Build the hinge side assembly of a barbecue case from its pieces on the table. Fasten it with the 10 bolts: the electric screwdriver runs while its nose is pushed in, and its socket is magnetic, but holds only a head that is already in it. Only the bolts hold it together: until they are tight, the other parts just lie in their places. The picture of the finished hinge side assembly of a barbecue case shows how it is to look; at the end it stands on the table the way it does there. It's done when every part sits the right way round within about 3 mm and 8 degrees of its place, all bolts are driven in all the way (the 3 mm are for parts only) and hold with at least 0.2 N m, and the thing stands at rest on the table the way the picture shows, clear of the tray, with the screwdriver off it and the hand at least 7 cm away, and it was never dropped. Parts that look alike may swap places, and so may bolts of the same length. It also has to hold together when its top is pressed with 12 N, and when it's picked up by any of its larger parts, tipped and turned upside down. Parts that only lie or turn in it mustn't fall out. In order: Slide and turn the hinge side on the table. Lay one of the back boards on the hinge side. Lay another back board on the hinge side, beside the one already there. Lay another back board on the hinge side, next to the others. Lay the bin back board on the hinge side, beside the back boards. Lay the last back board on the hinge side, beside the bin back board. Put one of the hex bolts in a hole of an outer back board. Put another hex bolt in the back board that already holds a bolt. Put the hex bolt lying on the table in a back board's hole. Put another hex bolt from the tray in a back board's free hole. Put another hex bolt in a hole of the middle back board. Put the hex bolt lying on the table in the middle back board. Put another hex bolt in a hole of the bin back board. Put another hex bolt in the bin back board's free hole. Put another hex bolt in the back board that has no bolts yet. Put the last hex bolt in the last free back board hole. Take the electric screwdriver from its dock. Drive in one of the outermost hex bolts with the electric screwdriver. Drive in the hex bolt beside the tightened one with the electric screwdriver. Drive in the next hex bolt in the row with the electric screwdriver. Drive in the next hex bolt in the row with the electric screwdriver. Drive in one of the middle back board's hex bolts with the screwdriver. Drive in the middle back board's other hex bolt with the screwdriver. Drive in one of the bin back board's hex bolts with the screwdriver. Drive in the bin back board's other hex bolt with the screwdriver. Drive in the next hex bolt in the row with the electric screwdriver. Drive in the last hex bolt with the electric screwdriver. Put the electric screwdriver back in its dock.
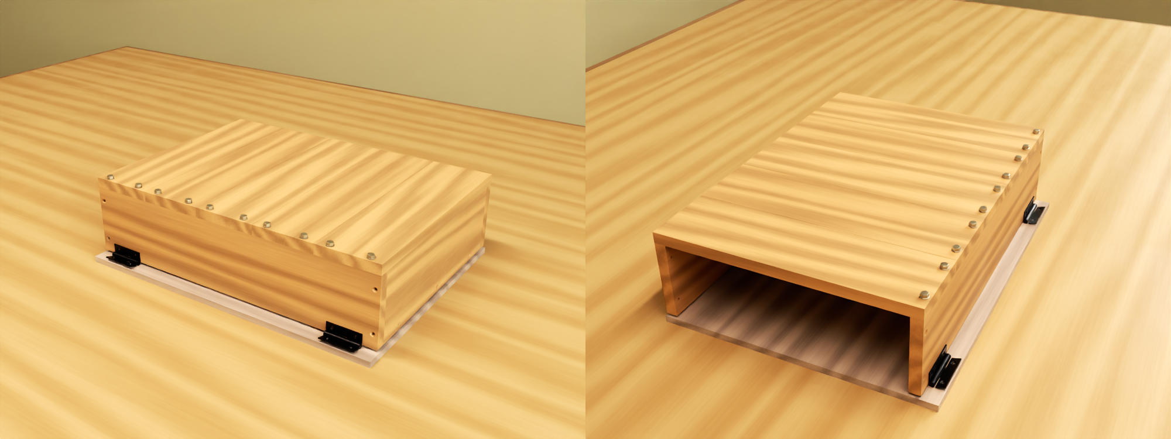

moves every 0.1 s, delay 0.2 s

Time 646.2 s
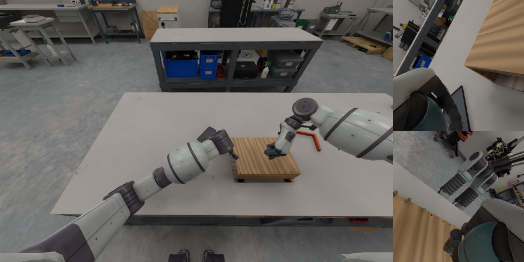C550 R583641335462591515460499408000t547579627i530552580m508550581e660571257 L524661360469591526451508413000t525450632i528434634m509445585e425639277 E500550

R496497501 L505490463509516503500t500499500
R496497501 L506490465510515503500i500502499e476497492
R496497500 L507490467510515503500
R496497500 L509491468510516504500
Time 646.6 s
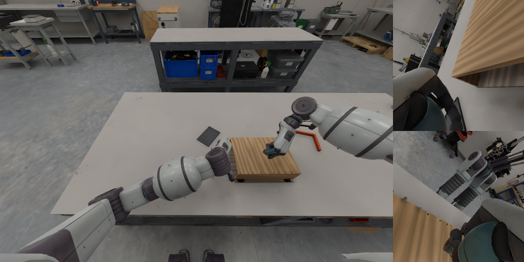C550 R581640335462591515460499408000t547579627i530552580m508550581e660571258 L526656345472585545432516428000t525450633i528434634m509445585e415639273 E500550

R497497500 L510493469509516504500
R496497500 L512492470509516503500
R496499500 L514493472510516503500e487495501
R495500500 L515493473510516503500
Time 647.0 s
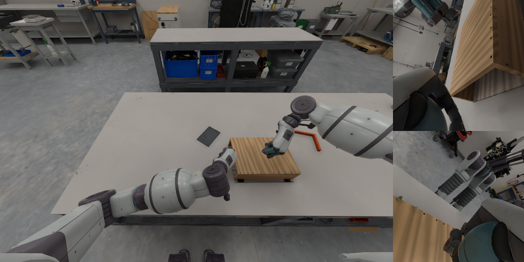C551 R580639335462591515460499408000t547579627i530552580m508550581e659571258 L530652333480576562417521448000t524450633i528434634m509445585e408638271 E500550

R495500500 L516494476510516503500
R495500500 L518493477510516503500
R496500500 L520494479510516503500t500499499e497493510
R496500500 L522495480510516504500
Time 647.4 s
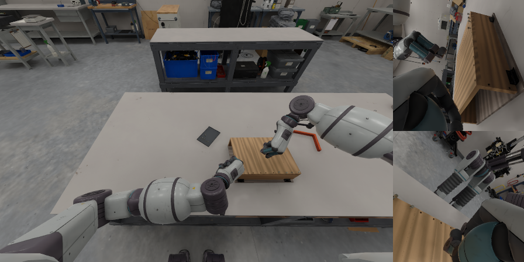C551 R578638335462591515460499408000t547579627i530552580m508550581e659572259 L538649323493565576407523471000t524450633i528434634m509445585e404636272 E500550

R495500500 L523495483510516504500
R495501500 L525496484509516503500
R495501500 L526496487509516503500
R496501500 L528497488510516503500e507489521
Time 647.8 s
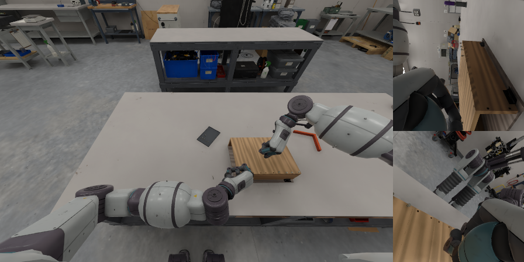C551 R576638335462591515460499408000t547579627i530552580m508550581e658572260 L548646316507553584402520496000t524450633i528434634m509445585e405633277 E500550

R496502500 L529496489510516503500
R496503501 L531496491510517503500
R496504500 L533496493509517503500
R497503500 L536496495509517503500e520483531
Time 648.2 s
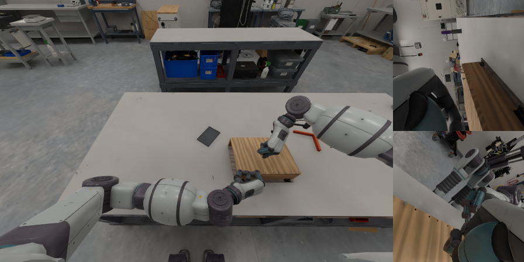C551 R574639335462591515460499408000t547579627i530552580m508550581e658574260 L560644311524542588403514520000t524450633i528434634m509445585e409629285 E500550

R497503500 L538497497509516504500
R497503501 L541498500510516504500
R497503500 L542500503509516503500e530477534
R497503500 L540502506508514503500
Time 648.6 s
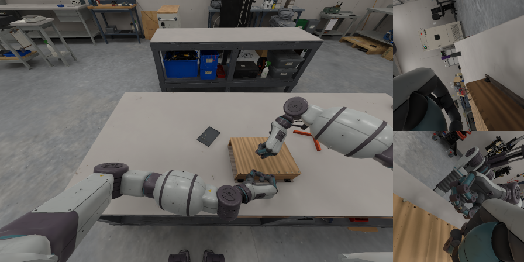C551 R573641335462591515460499408000t547579627i530552580m508550581e657575261 L576642309542531585410505543000t524450633i528434634m509445585e419623297 E500550

R496503500 L534505508506512502500
R496503500 L525510510504508502500
R496503500 L516514510
R496503500 L509514509
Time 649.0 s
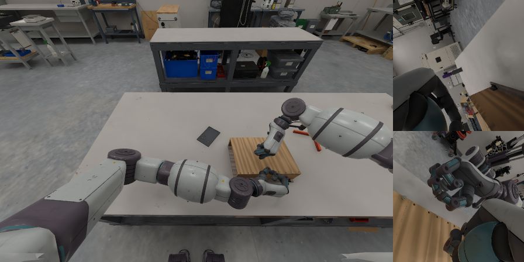C551 R571642335462591515460499408000t547579627i530552580m508550581e656575261 L591644312554524580418497557000t524450633i528434634m509445585e429617306 E500550

R497503500 L505513506500501500500
R498502500 L502508504
L501505501
R499501500 L500502500
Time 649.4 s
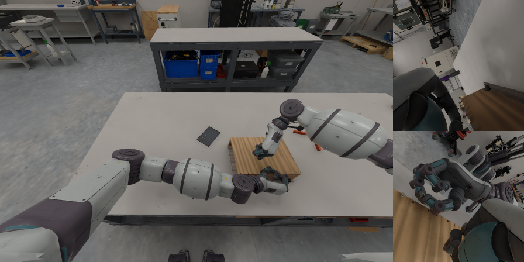C551 R570643335462591515460499408000t547579627i530552580m508550581e656576262 L593649315555524580418496558000t524450633i528434634m509445585e431618305 E500550

hold
hold
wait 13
L501502500
L501503500
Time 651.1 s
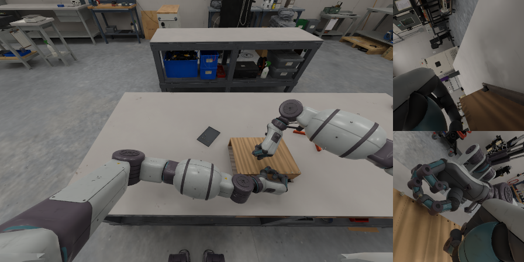C551 R570643335462591515460499408000t547579627i530552580m508550581e656576262 L593649315555524580418496558000t524450633i528434634m509445585e431618305 E500550

L501504500
L500503500
hold
hold
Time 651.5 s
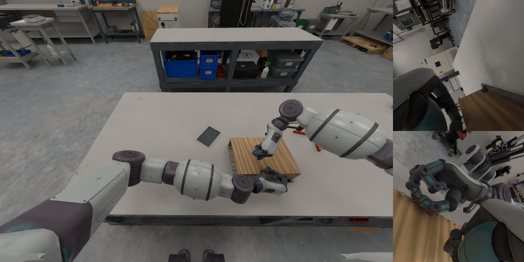C551 R570643335462591515460499408000t547579627i530552580m508550581e656576262 L594651315555524580419496558000t524450633i528434634m509445585e431619304 E500550

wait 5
Li500501500
hold
hold
hold
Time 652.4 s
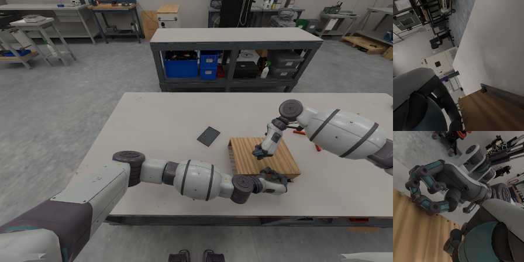C551 R570643335462591515460499408000t547579627i530552580m508550581e656576262 L594651315555524580418496558000t524450633i528434635m509445585e431619304 E500550

hold
L500501500
L500502500
L500502500
hold
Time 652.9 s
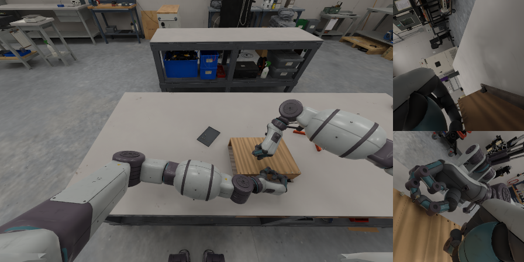C551 R570643335462591515460499408000t547579627i530552580m508550581e656576262 L594651315555524580418496558000t524450633i528434635m509445585e431619303 E500550

hold
hold
Rt499501499
hold
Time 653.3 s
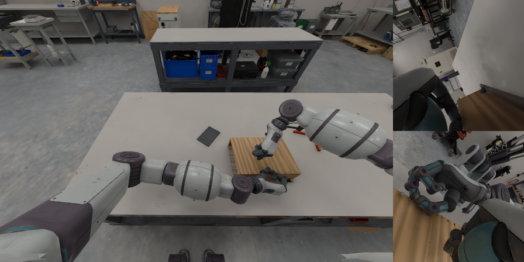C551 R570643335462591515460499408000t547579627i530552580m508550581e656576262 L594651315555524580418496558000t524450633i528434635m509445585e431620303 E500550

hold
hold
hold
hold
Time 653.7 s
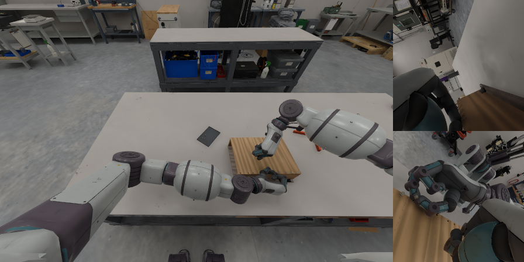C551 R570643335462591515460499408000t547579627i530552579m508550581e656576262 L594651315555524580418496558000t524451633i528434635m509445585e431620303 E500550

Rt500501499
Li500500499
Lt500502500i499497500m500501503
Lt500506501i499493501m500501506
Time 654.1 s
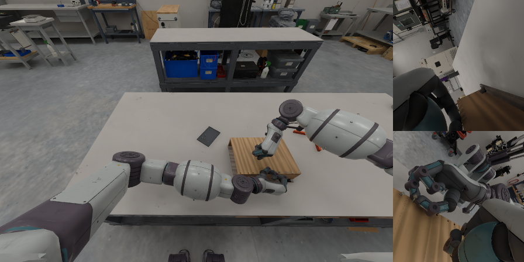C551 R570643335462591515460499408000t547579627i530552579m508550581e656576262 L594651315555524580418496558000t524450632i528435635m509445585e431620303 E500550

Lt500507501i499492501m500500507
hold
hold
hold
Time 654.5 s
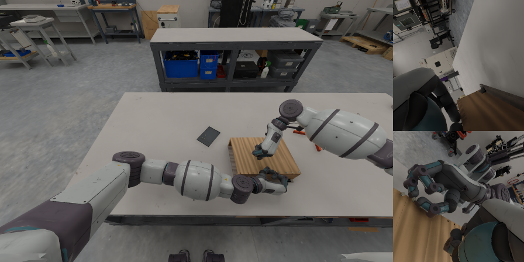C551 R570643335462591515460499408000t547579626i530552579m508550581e656576262 L594651315555524580418496558000t524456633i527427635m509446592e431620303 E500550

hold
hold
hold
hold
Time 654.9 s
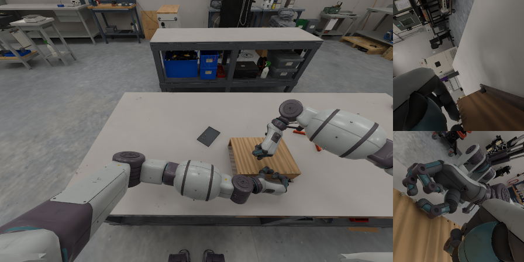C551 R570643335462591515460499408000t547579626i530552579m508550581e656576262 L594651315555524580418496558001t524457633i527426635m509445593e431620303 E500550

hold
hold
hold
hold
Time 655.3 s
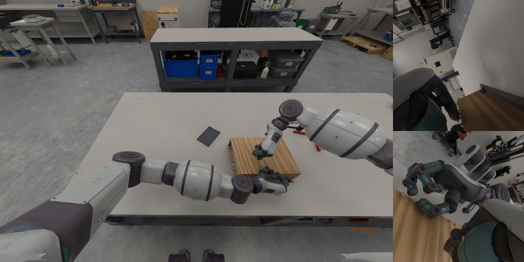C551 R570643335462591515460499408000t547579626i530552579m508550581e656576262 L594651315555524580418496558001t524457633i527426635m509445593e431620303 E500550

hold
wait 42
L499499499
L497498497
L495494494
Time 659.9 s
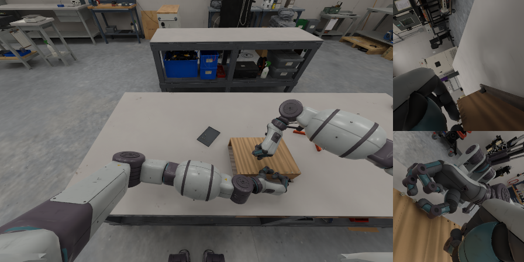C551 R570643335462591515460499408000t547579626i530552579m508550581e656576262 L594651315555524580418496558001t524457633i527426635m509445593e431620303 E500550

L494490492e496495505
L494482491
L493475492499499500500i500501500
L491466495497499500500
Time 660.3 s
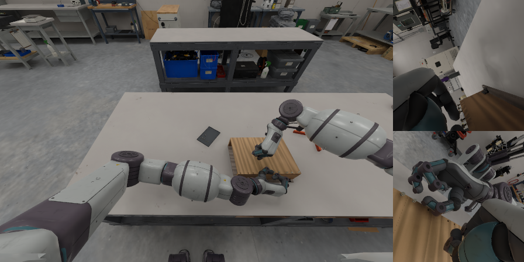C551 R570643335462591515460499408000t547579626i530552579m508550581e656576262 L592648312556524580419496558001t524457633i527426635m509445593e430618305 E500550

L488459499495498501500t500499500e496470523
L485453502492496502500i500501500
R500500500 L482449503490495503500
L480449504488495503500e493459526
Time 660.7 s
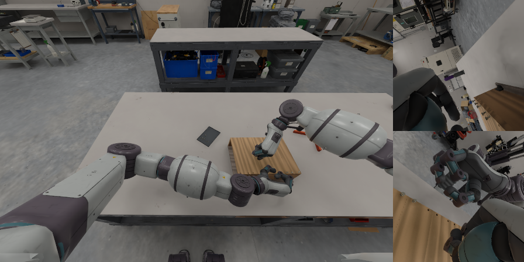C551 R570643335462591515460499408000t547579626i530552579m508550581e656576262 L587634310554528580417499556000t524457633i527427635m509445593e427607313 E500550

L479449505488494503500
L477452506486493503500e490458521
L474456506485493503500
L472462507484493503500
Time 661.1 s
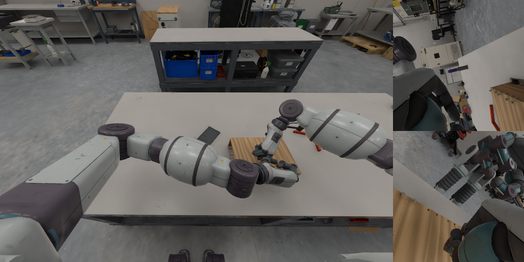C551 R570643335462591515460499408000t547579626i530552579m508550581e656576262 L579614312546543577413504550000t524456633i527427635m509445593e424591323 E500550

L470469508483492504500
L470476509482492504500
L470484509482492504500e477472504
L470494509482492504500
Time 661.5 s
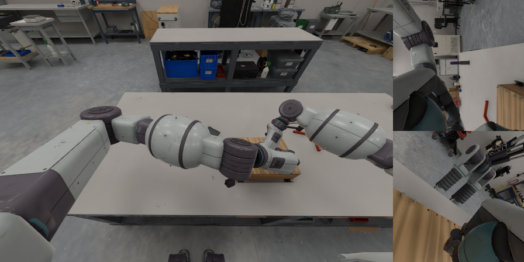C551 R570643335462591515460499408000t547579626i530552579m508550581e656576262 L567600314537562570409510539000t524456633i527427635m509445593e416577327 E500550

L469501509482491504500
L469511509482491504500
L469519509483492505500
L470527509483493504500
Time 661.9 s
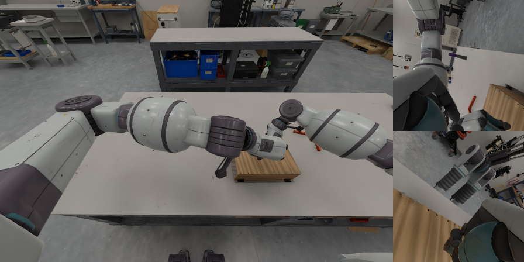C551 R570643335462591515460499408000t547579626i530552579m508550581e656576262 L554599316526579556404514526000t524456633i527427635m509445593e405571325 E500550

L471532509484493504500
L473539508484493504500e474509484
L474544508485493504500
L476547506486493503500
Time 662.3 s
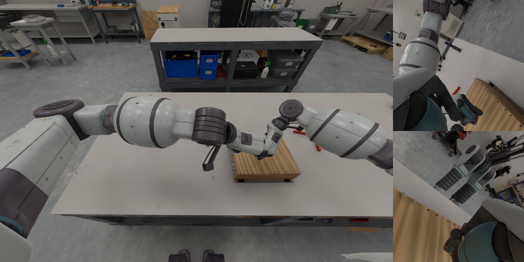C551 R570643335462591515460499408000t547579626i530552579m508550581e656576262 L541611319516591538402513513000t524456633i527427635m509445593e393574319 E500550

L477549505487494503500
L479549506489495503500e485514485
L481551506490495502500
L483552506490496502500
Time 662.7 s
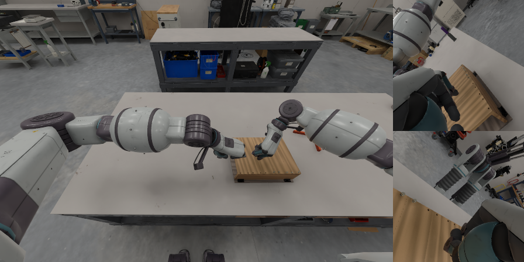C551 R570643335462591515460499408000t547579626i530552579m508550581e656576262 L531631321510597521400510502000t524456633i527427635m509445593e386580312 E500550

L484551505491496502500e493514488
L485548506492496502500
L486546504492496502500
L490535503494497501500
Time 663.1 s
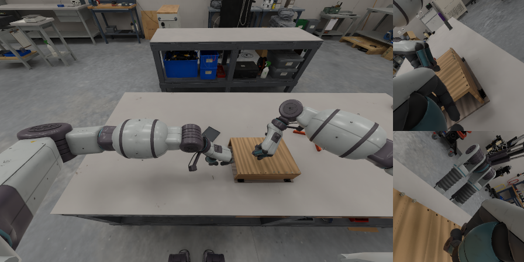C551 R570643335462591515460499408000t547579626i530552579m508550581e656576262 L524652323506600508400506494000t524456633i527427635m509445593e382586307 E500550

L493522502496498501500
L497510501
hold
L500500500
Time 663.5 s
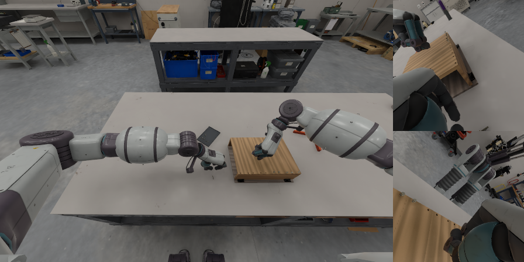C551 R570643335462591515460499408000t547579626i530552579m508550581e656576262 L520665323504600500401504490000t524456633i527427635m509445593e382590304 E500550

hold
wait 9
L500501499
L500504496500498500500
L500508491500496500500
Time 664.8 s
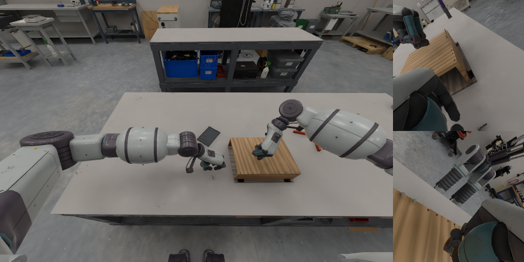C551 R570643335462591515460499408000t547579626i530552579m508550581e656576262 L520665324504600500401504490000t524456633i527427635m509445593e382590304 E500550

L500514486500494500500
L500518485501494500500
L500518488501495500500
L500515493500497500500
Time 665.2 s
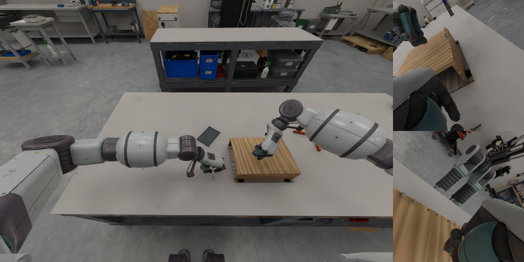C551 R570643335462591515460499408000t547579626i530552579m508550581e656577262 L520669319504600500401504484000t524456633i527427635m509445593e381596300 E500550

L500511497500498500500e500506496
L501508499
L501504500
L500501500
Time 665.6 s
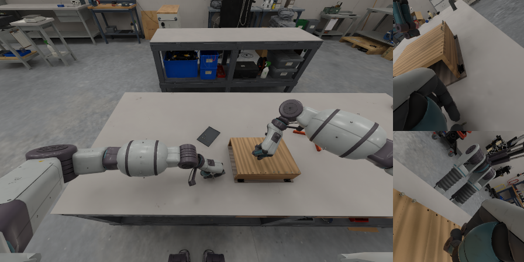C551 R570643335462591515460499408000t547579626i530552579m508550581e656576262 L520675317504600500402504480000t524456633i527427635m509445593e381599297 E500550

hold
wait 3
L500501500
L500503500
L500504500
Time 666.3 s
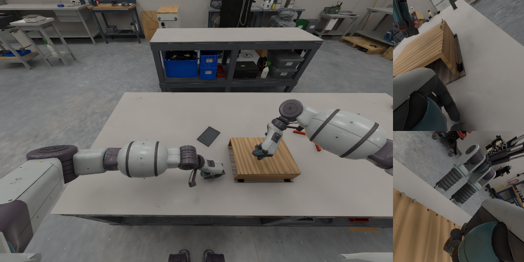C551 R570643335462591515460499408000t547579626i530552579m508550581e656576262 L520675317504600501402504480000t524456633i527427635m509445593e381600297 E500550

L500505500
L500500500
hold
hold
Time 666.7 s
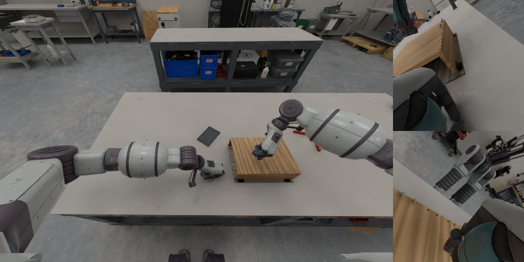C550 R570643335462591515460499408000t547579626i530552579m508550581e656576262 L520676317504600501402504480000t524456633i527428635m509445593e382600297 E500550

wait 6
L500501500
hold
L500502500t500498499i500502499m500500499
Lt501496498i501504498m500501496
L500501500
Lt500497499m500500496
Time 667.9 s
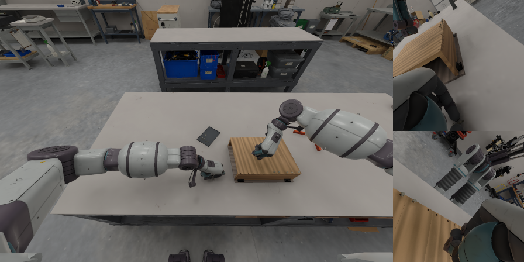C550 R570643335462591515460499408000t547579626i530552579m508550581e656576262 L520676317504600501402504480000t524455632i527429634m509445592e382600297 E500550

Li500501500m500500496
Lm500500496
L500501500t500499500i500501500m500500496
Lm500500496
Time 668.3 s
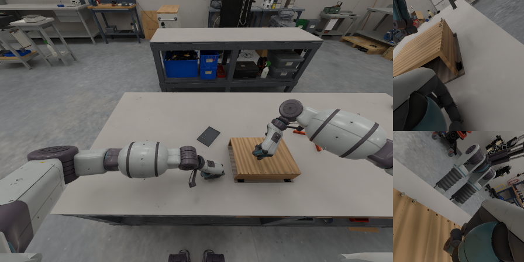C551 R570643335462591515460499408000t547579626i530552579m508550581e656576262 L520676317504600501402504480000t524452631i528432633m509446587e382600297 E500550

L500501500t500499500i500501500m500500496
L500502500t500499500i500501500m500500496
hold
L500501500t500499500i500501500m500499498
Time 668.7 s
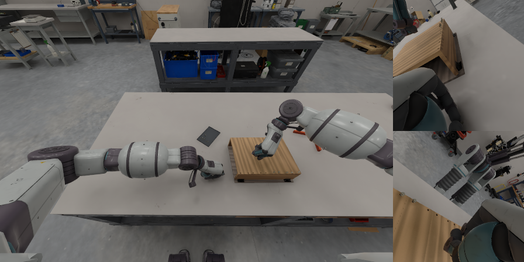C551 R570643335462591515460499408000t547579626i530552579m508550581e656576262 L520677317504600501402504480000t524451631i528432633m509446582e382600297 E500550

Lm500498498
hold
Lt500499500
Lm500501501
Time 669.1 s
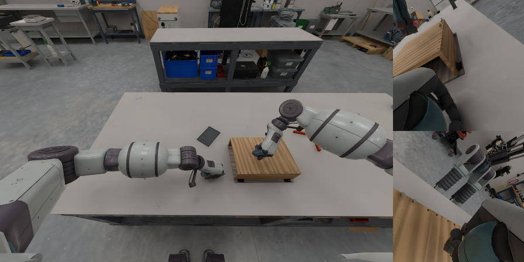C551 R570643335462591515460499408000t547579626i530552579m508550581e656576262 L520677317504600501402504480000t524451631i528433633m509444579e382600297 E500550

Lm500501502
Lm500501503
hold
hold
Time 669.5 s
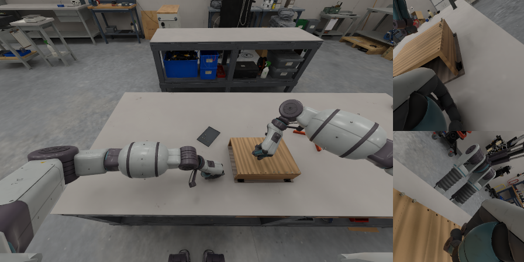C551 R570643335462591515460499408000t547579626i530552579m508550581e656576262 L520677317504600501402504480000t524451631i528433633m509445580e382600297 E500550

Lm500500501e501539466
hold
L499500498i500501500
L499495500502500500500i500500501
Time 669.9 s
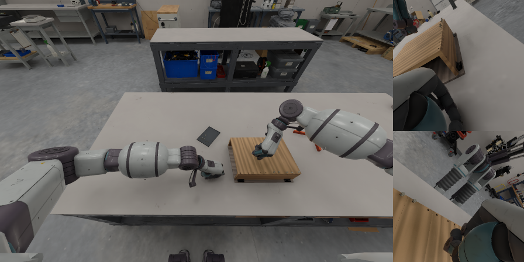C551 R570643335462591515460499408000t547579626i530552579m508550581e656577262 L520677317504600500402504480000t524450631i528433633m509445582e382609289 E500550

L501491499506500501500t500500501
L501489498510500502500m500500501
L501487496514500503500
L500487497516500503500i500501500m500500502
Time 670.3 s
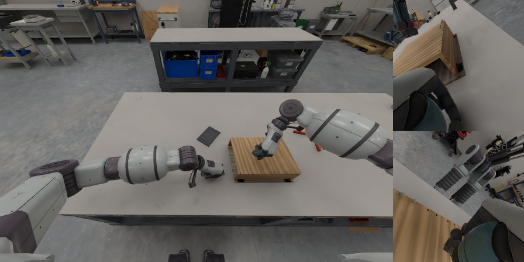C551 R570643335462591515460499408000t547579626i530552579m508550581e656576262 L520674316503600505402504480000t524450632i528433634m509445582e382610287 E500550

L501490497515500503500
L501494498511500502500
L501497499
Lm500500501
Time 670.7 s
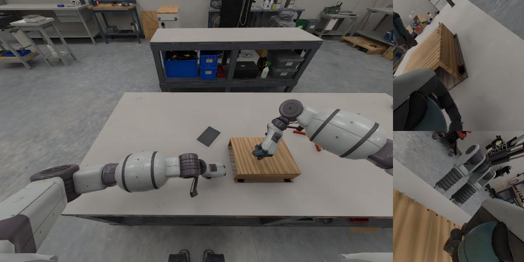C550 R570643335462591515460499408000t547579626i530552579m508550581e656576262 L520669317499597525402504481000t524451632i528433634m509445584e382614284 E500550

hold
hold
hold
hold
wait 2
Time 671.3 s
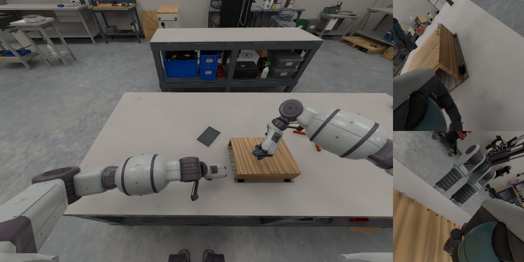C551 R570643335462591515460499408000t547579626i530552579m508550581e656576262 L520669316499596528402504481000t524451632i528433634m509445585e382614284 E500550

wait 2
L501498499501501500500
L506493498503502500500
L513486497507504499500
L521478496511507498500
L526473496514509498500e514500511
L529470495515511498500
